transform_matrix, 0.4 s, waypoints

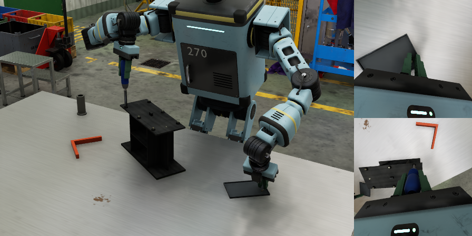R 431 -199 334, 13 -5 -99, -35 -94 0, 29. L 437 406 29, -44 1 -90, 2 100 0, 10. Base. Camera 1841 858 966, -78 -45 -42, -50 86 1
right matrix: 0.926 -0.353 0.130 0.431 -0.350 -0.935 -0.050 -0.199 0.139 0.001 -0.990 0.334; gripper: 0.029
left matrix: -0.900 0.016 -0.436 0.437 0.015 1.000 0.007 0.406 0.436 -0.001 -0.900 0.029; gripper: 0.010
base: 0.000 0.000 0.000

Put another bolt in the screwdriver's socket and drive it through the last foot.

right matrix: 0.927 -0.353 0.125 0.431 -0.350 -0.935 -0.048 -0.199 0.134 0.001 -0.991 0.329; gripper: 0.000
left matrix: -0.900 0.016 -0.436 0.438 0.015 1.000 0.007 0.406 0.436 0.000 -0.900 0.028
